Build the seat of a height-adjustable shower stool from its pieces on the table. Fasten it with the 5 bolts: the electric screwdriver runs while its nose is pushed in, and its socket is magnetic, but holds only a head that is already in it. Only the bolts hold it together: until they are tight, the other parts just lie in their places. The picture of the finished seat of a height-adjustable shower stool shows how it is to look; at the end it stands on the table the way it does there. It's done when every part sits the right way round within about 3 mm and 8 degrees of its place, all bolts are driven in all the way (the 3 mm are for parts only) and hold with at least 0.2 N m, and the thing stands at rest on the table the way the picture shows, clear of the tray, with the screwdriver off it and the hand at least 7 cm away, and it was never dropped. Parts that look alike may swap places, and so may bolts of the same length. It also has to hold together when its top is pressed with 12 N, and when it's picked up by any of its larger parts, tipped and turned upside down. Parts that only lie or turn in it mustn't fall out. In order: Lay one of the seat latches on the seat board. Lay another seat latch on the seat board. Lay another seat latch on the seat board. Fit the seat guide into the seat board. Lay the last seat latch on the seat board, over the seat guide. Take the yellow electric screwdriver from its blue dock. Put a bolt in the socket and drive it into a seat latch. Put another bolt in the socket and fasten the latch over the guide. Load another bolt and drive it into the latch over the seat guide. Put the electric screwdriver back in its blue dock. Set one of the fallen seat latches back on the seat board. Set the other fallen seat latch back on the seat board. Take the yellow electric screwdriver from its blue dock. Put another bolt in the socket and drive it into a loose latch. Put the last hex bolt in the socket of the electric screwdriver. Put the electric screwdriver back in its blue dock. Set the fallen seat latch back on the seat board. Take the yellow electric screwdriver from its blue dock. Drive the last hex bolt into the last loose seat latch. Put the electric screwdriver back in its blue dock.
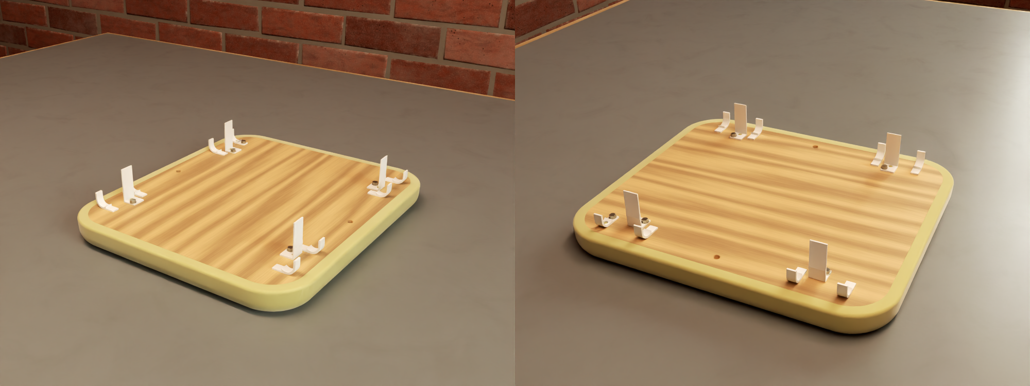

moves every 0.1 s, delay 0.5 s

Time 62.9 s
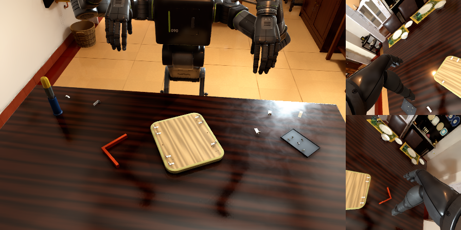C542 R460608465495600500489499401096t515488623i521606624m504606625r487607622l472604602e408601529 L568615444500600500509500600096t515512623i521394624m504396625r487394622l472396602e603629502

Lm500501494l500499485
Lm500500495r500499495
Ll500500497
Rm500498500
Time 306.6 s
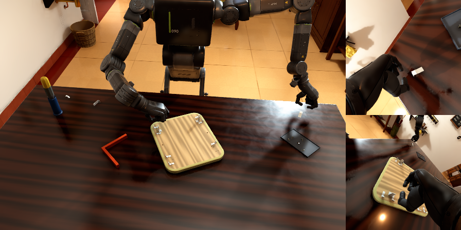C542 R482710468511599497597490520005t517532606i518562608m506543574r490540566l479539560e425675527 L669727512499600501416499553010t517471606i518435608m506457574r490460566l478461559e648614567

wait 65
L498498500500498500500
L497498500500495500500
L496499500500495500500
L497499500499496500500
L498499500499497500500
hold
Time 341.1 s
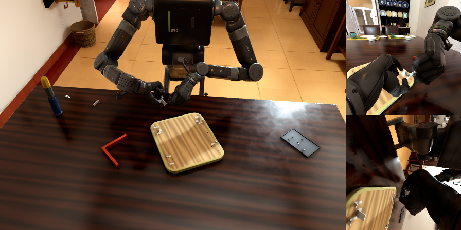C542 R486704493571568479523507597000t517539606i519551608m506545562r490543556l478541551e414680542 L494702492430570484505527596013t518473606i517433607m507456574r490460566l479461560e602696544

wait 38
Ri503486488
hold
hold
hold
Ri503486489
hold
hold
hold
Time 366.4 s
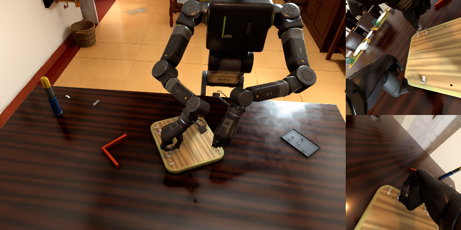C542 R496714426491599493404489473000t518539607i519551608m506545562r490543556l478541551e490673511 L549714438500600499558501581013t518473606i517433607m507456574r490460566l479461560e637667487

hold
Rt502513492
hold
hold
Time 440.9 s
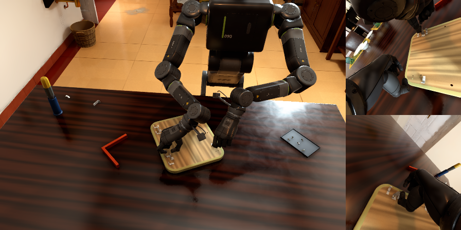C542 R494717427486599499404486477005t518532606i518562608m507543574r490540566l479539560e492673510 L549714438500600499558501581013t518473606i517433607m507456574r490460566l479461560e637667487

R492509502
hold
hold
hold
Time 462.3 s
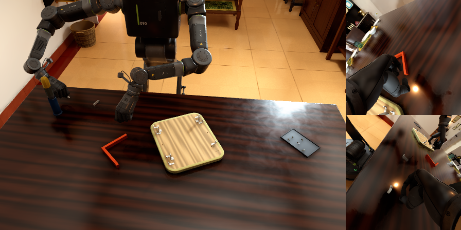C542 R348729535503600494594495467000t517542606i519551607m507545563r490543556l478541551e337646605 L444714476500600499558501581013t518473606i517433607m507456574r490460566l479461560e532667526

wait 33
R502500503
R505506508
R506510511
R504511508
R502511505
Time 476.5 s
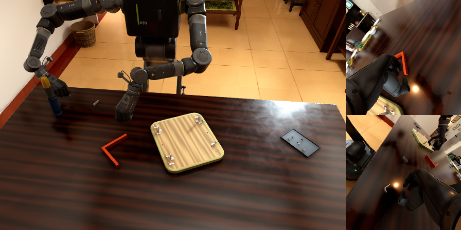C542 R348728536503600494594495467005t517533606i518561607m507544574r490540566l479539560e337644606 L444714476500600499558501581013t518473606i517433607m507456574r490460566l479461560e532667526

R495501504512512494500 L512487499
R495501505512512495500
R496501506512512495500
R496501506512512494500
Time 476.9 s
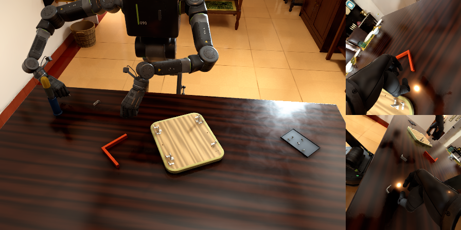C542 R348728538508600505590495456005t517533606i518561607m507544574r490540566l479539560e337646605 L453705475500600499558501581013t518473606i517433607m507456574r490460566l479461560e540663525

R496501505511511494500
R496501505511511495500
R496500504509509496500
R498499503506506497500
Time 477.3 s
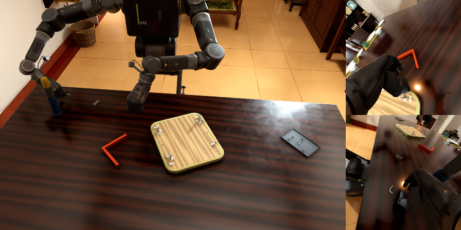C542 R346728540519596520580496440005t517533606i518561607m507544574r490540566l479539560e338648602 L458699475500600499558501581013t518473606i517433607m507456574r490460566l479461560e545661525

R500498502504503498500
hold
R501499501
hold
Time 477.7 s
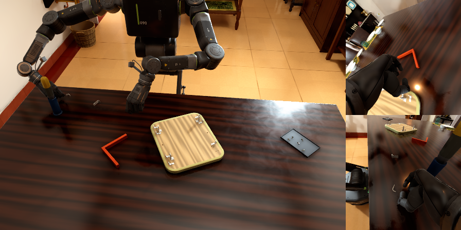C542 R344729543531590531568501427005t517533606i518561607m507544574r490540566l479539560e339651600 L458699475500600499558501581013t518473606i517433607m507456574r490460566l479461560e545661525

hold
hold
hold
hold
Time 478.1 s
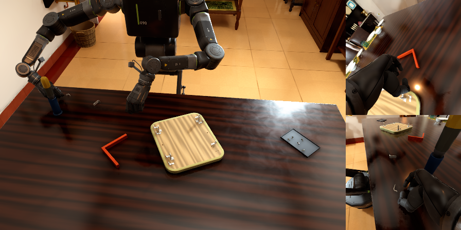C542 R344729543536586535564504423005t517533606i518561607m507544574r490540566l479539560e340652599 L458699474500600499558501581013t518473606i517433607m507456574r490460566l479461560e545661525

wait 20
R501499502
R508502507
R515506512
R515509512
R510510508499500500500
R505511504e500502498
R503511501
R501506500
R501502501
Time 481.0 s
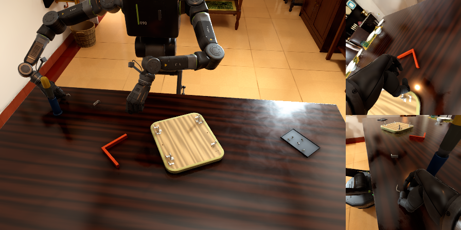C542 R347731546536586535564504424005t517533606i518561607m507544574r490540566l479539560e339651602 L458699474500600499558501581013t518473606i517433607m507456574r490460566l479461560e545661525

Rr500500501
hold
hold
Ri499500501
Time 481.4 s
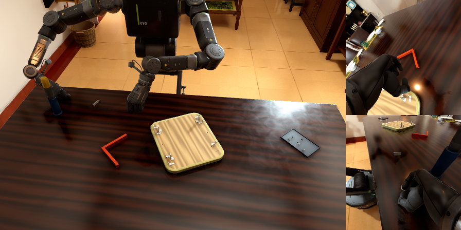C542 R349736548536587535564504424005t517533606i518561607m507544574r490540566l479539560e339652602 L458699475500600499558501581013t518473606i517433607m507456574r490460566l479461560e545661524

Rr499500501
R501500501
Ri499501501
hold
Rr500501501
Rt500501500i500500501
Rt500505500i500496500r501500500
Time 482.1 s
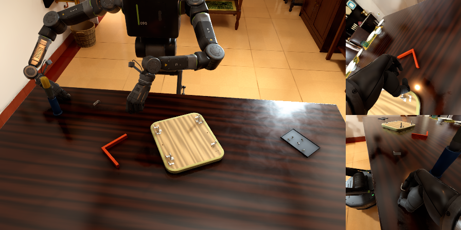C542 R349736548536587534564503423005t517533606i518561607m507544574r490540566l479539560e339652602 L458699475500600499558501581013t518473606i517433607m507456574r490460566l479461560e545661524

Ri500495500
Rr500500499
Ri500495500
Ri500495500
Rt500501500i500495500
Rt500502500i500499500
Rt500501499i500499499m499500499
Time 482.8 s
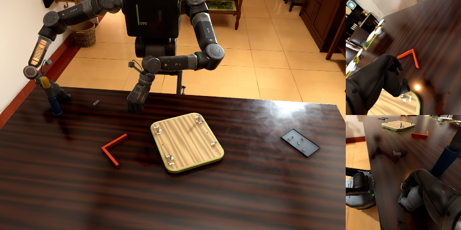C542 R350736547536587534564503424000t517537606i518557608m507544574r490540567l479539560e339652602 L458699475500600499558501581013t518473606i517433607m507456574r490460566l479461560e545661524

Rt501503498i501497498m500500497r500500498l500500498
Rt501504497i501495497r500500497l501500497
Rm500500497
R501500502t501504498m500500497r500500497l501501497
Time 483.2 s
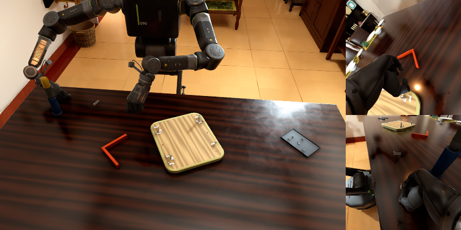C542 R349736547536587534564503424000t517538606i519553608m507544574r490540566l479539560e339652602 L458699475500600499558501581013t518473606i517433607m507456574r490460566l479461560e545661524

Ri501495498m500500497r500500497
Rm500500497l500500498
Rt500505498m500500497r500500497l500500498
Rm500500497l500500498
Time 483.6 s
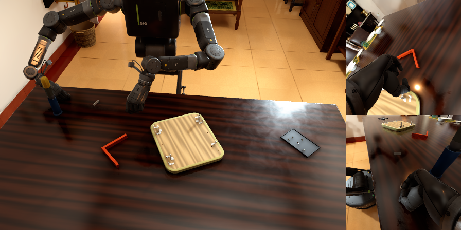C542 R349736547536587534564503424000t518538605i519552607m507544572r490540564l479539557e339652602 L458699475500600499558501581013t518473606i517433607m507456574r490460566l479461560e545661524

Rm500500497r500501497l500501498
Rm500500497r500501497l500501498
Rm500501498
Rm500501498r500501498l500501499e509529514
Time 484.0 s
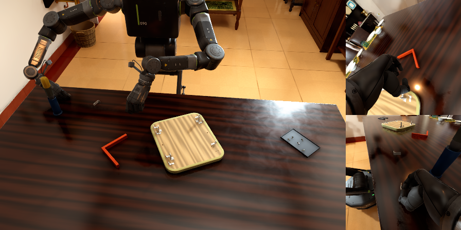C542 R349736548536587534564503424000t518538606i519552608m507544568r490540561l479540555e339652602 L458699475500600499558501581013t518473606i517433607m507456574r490460566l479461560e545661524

R501498501l500501499
R501492502501501502500r500501499
R505485499500502504500r500502499
R519480489497503508500
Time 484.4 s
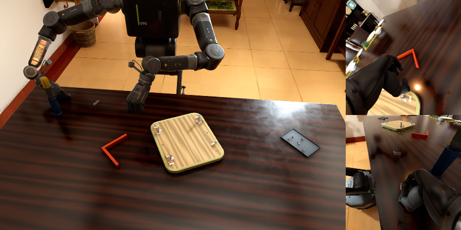C542 R349736548536587534564503423000t518538606i519552608m507544564r490541557l478541552e339652602 L458699475500600499558501581013t518473606i517433607m507456574r490460566l479461560e545661524

R531481484494505512500
R537481481493507515500
R538483481492507515500
R540486481492507515500
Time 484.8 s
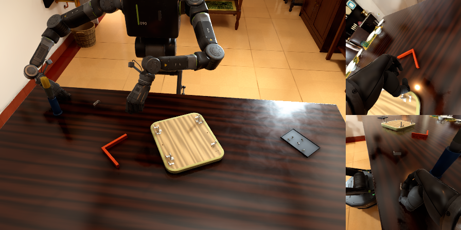C542 R350734547535587535564505423000t518538606i519552608m507545562r490542556l478542551e341658606 L458699475500600499558501581013t518473606i517433607m507456574r490460566l479461560e545661524

R539489481492507515500t501504498
R539491481492507515500
R538492481492507515500t501505498i501495497
R538493480493507515500
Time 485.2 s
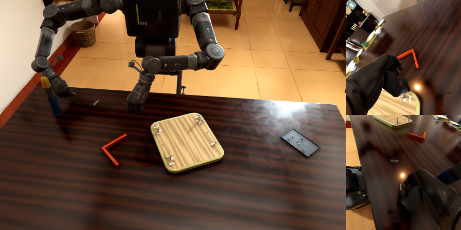C542 R362727540521595525557510418000t517539606i519552608m507545562r490543556l478542551e337647612 L458699475500600499558501581013t518473606i517433607m507456574r490460566l479461560e545661524

R538494479492507515500
R538496478492507516500
R539498479492508516500
R539500479492508516500
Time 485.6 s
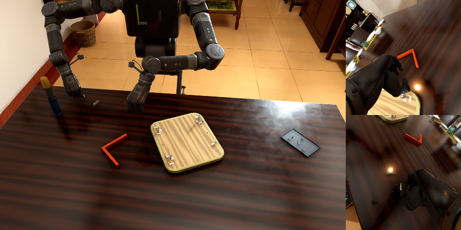C542 R377724531501599513546511412000t518538606i519552608m507545562r490543556l478542551e336643611 L458699475500600499558501581013t518473606i517433607m507456574r490460566l479461560e545661524

R538502480492507516500
R538503480492507517500
R538504479492507517500
R538504479492507516500
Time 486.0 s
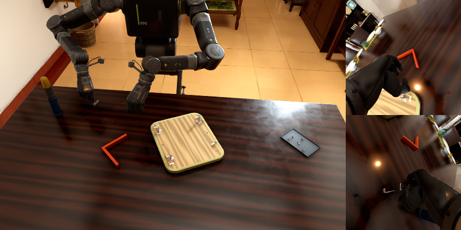C542 R392722522481598503535510407000t518539606i520552608m507545562r490543556l478542551e341658604 L458699475500600499558501581013t518473606i517433607m507456574r490460566l479461560e545661524

R537505479493507516500e550524463
R537507480493507516500t501505498
R538510480493507516500
R538513482493506516500i501494497
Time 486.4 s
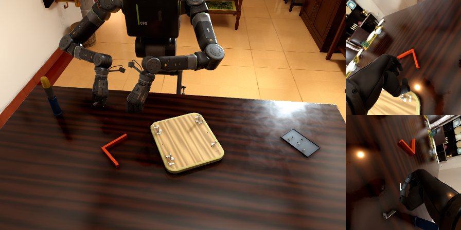C542 R408723512459591495523505403000t518539606i520552608m507545562r490543556l478542551e356679589 L458699474500600499558501581013t518473606i517433607m507456574r490460566l479461560e545661524

R535513483493506514500
R526512488494504511500
R516509493496502506500t500505498i499494496
R507508498498501503500
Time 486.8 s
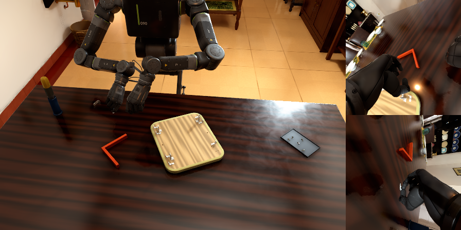C542 R422725502439579492512498401000t518539606i520552608m507545562r490543556l478542551e378690574 L458699474500600499558501581013t518473606i517433607m507456574r490460566l479461560e545661524

R502508500t501505498
hold
hold
Rt501506497
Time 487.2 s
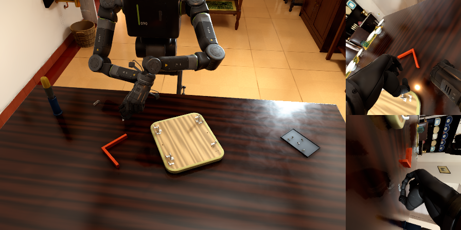C542 R435730496425565491505491401000t518540606i521551608m507545562r490543556l478542551e399694565 L459699474500600499558501581013t518473606i517433607m507456574r490460566l479461560e545661524

hold
hold
hold
hold
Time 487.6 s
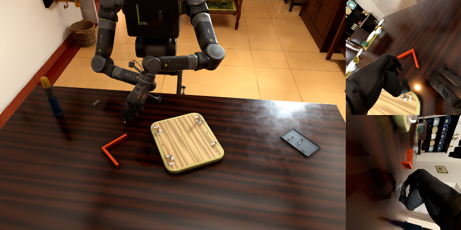C542 R436733495424564490504490401000t517539607i519551608m507545562r490543556l478542551e402695565 L459699475500600499558501581013t518473606i517433607m507456574r490460566l479461560e545661524

hold
hold
hold
hold
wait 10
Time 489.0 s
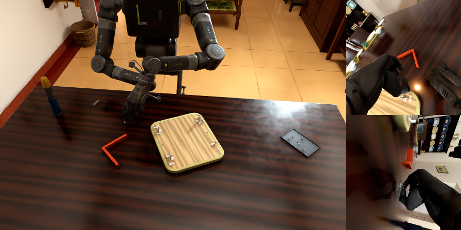C542 R436733495424564490504490401000t517539607i519551608m507545562r490543556l478542551e402695565 L459699474500600499558501581013t518473606i517433607m507456574r490460566l479461560e545661524

hold
hold
hold
Rt502506497
hold
hold
Rt501506497
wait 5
Ri501495497
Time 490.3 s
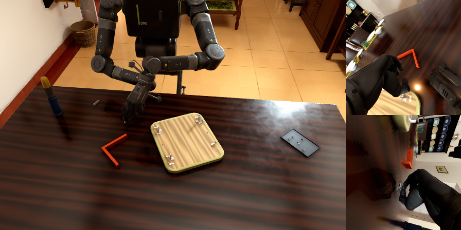C542 R436733495424564490504490401000t518539607i519551608m507545562r490543556l478542551e402695565 L459699474500600499558501581013t518473606i517433607m507456574r490460566l479461560e545661524

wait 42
Rt501507496
hold
hold
hold
hold
hold
hold
hold
hold
hold
Rt501506497
R500500501t501505497i501496498
R500501501t501504498i501498499
Rt500501499i500499499
Rt500499500i500501500
Rt500498500
Rt500498500i499502500
Rt500497500i499505500m500499502r500499501l500499501
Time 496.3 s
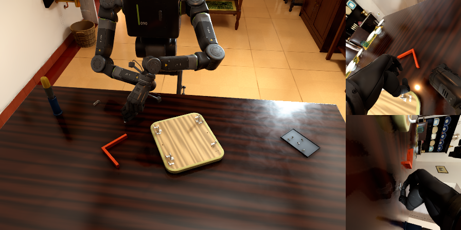C542 R436733495424564490504490401000t518539607i519551608m507545562r490543556l478542551e402695565 L459699474500600499558501581013t518473606i517433607m507456574r490460566l479461560e545661524

Rt500499500i499505500m500499506r500499502
Rt500501500m500499505r500498506l501498505
Rt500499500i500503500m500498505r500499504l501499503
Rt500496500i500505500m500500506r500499506l501499506
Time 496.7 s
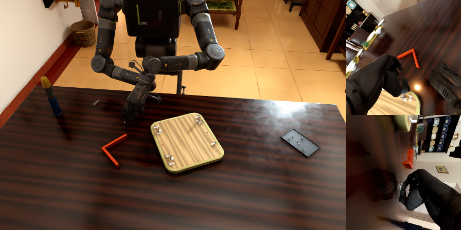C542 R436734495424564490504490401000t518538606i520551608m507545562r490543556l478542551e402695565 L459699474500600499558501581013t518473606i517433607m507456574r490460566l479461560e545661524

Rr500499505
Ri499503500m499501504r500498503l500499504
R501497501r500500502
R505491501m500500501r500500501e501496495
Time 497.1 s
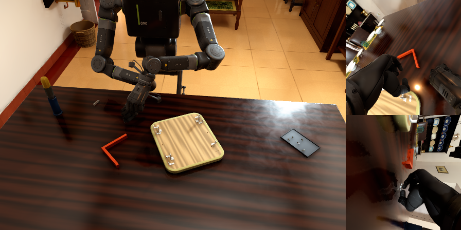C542 R436734495424564490504490401000t518537606i518557608m507544567r490542558l478540553e402695565 L459699475500600499558501581013t518473606i517433607m507456574r490460566l479461560e545661524

R509484501
R510482502
R509486502
R505491501
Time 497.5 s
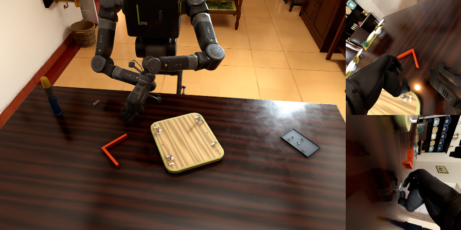C542 R436734495424564490504490401005t518533606i518562608m506543573r490540565l479539559e402695565 L459699474500600499558501581013t518473606i517433607m507456574r490460566l479461560e545661524

hold
hold
hold
hold
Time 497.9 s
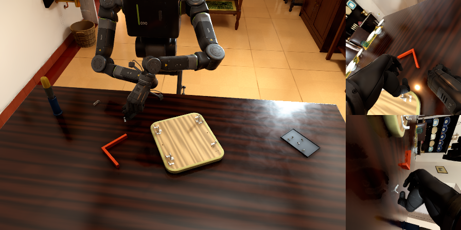C542 R439729496424564490504490401005t518533606i518562608m506543574r490540566l479539560e404694563 L459699474500600499558501581013t518473606i517433607m507456574r490460566l479461560e545661524

hold
hold
hold
hold
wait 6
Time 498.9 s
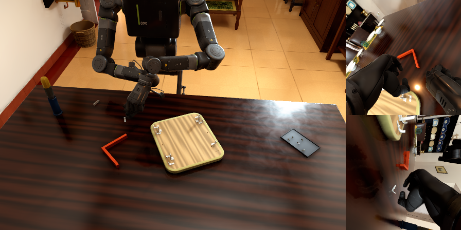C542 R440727496424564490504490401005t518532606i518562608m506543574r490540566l479539560e405694562 L459699474500600499558501581013t518473606i517433607m507456574r490460566l479461560e545661524

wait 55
R497498500500500499500
R486492499501500497500
R472484498501499494500
R461479497501499492500
R455476496501499490500e456489508
R454473495502500488500
R455471494502500487500
R458471492502499485500
R462470489503499483500
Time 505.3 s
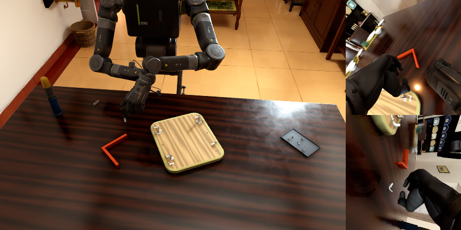C542 R435724495427568491504491401005t518532606i518562608m506543574r490540566l479539560e399693563 L459699474500600499558501581013t518473606i517433607m507456574r490460566l479461560e545661524

R467470488503499482500e471481506
R472471488503499482500
R479473487503499482500
R487475485502499481500
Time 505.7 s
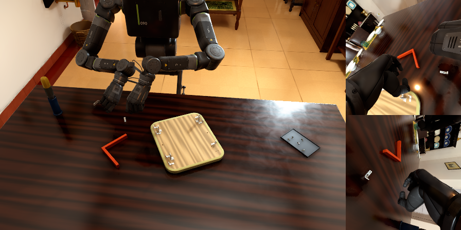C542 R416714493439579492504493400005t518532606i518562608m506543574r490540566l479539560e380688567 L458699474500600499558501581013t518473606i517433607m507456574r490460566l479461560e545661524

R500479484502499482500
R509483485502499483500
R513489488502499487500
R512493491501499491500
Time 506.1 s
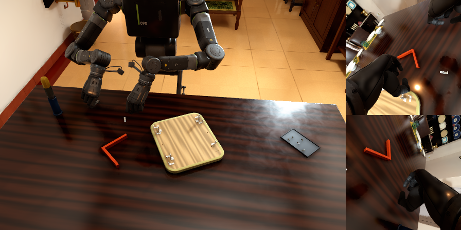C542 R403702488461592495504496400005t518532606i518562608m506543574r490540566l479539560e368680570 L458699474500600499558501581013t518473606i517433607m507456574r490460566l479461560e545661524

R507496496
hold
hold
hold
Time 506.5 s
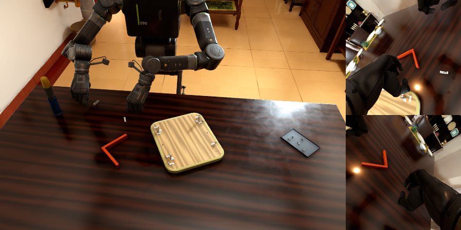C542 R402694481487599498505499400005t518532606i518562608m506543574r490540566l479539560e367677567 L458699474500600499558501581013t518473606i517433607m507456574r490460566l479461560e545661524

hold
hold
hold
hold
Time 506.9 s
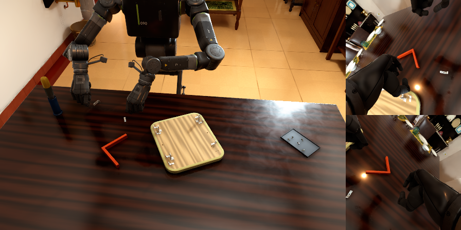C542 R405692479495600499506499400005t518532606i518562608m506543574r490540566l479539560e369677565 L458699474500600499558501581013t518473606i517433607m507456574r490460566l479461560e545661524

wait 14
R501499501 L499502504499495500500t500499500
L497506509498490500500i500501500
L494510513498486500500t500498499i500502499m500500499l500500499
L494512513497484500500t500495498i501505498m500500497r500500497l500500497
L493512514497483501500t500492497i501507497e487512503
L493512515497482501500t500494498i501506498m500500497r500500497l500500497
L493512515497482500500t500503502i499497502m500500502r500500502l500500502
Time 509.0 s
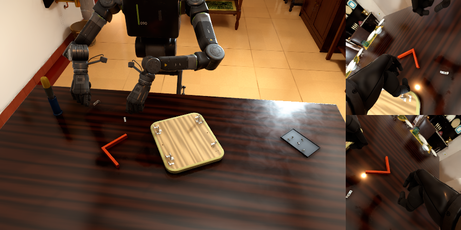C542 R405692479495600499506499400005t518532606i518562608m506543574r490540566l479539560e369677565 L458699475500600499556501583013t518473606i517433607m507456574r490460566l479461560e545661525

L493512515497482500500r500500502l500500502
L494511514497482500500r500500502
L494511514496482500500t500501501i500500501r500500501l500500501
L493512514496482500500m500500501
